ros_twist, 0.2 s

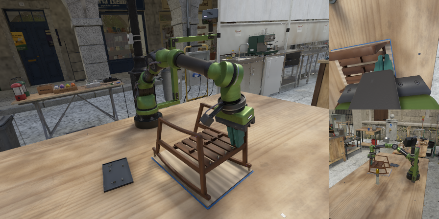R 567 69 127, -3 26 -96, 99 11 0, 6. Camera 871 -317 416, -84 41 -35, 47 88 -9

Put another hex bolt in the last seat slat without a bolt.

twist: {linear: {x: 0.000, y: 0.000, z: -0.009}, angular: {x: 0.00, y: 0.00, z: 0.00}}
gripper: {position: 0.000}
